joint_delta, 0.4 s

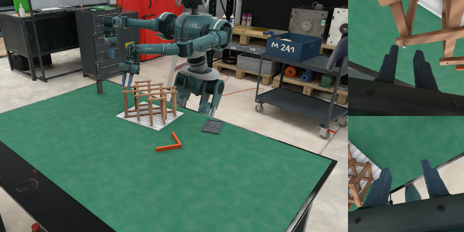R joints 94 66 -83 103 94 -100 58, 441 -340 301, 1 0 -100, -35 -94 0, 46. L joints 85 -5 -93 64 59 -83 95, 575 -62 205, 44 13 -89, -38 92 -6, 24. Torso joints 430. Base. Camera 1646 1192 821, -69 -58 -44, -64 76 1

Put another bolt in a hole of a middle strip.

R504499502499503495500500 L501633545657572441538500 T496 B500500500
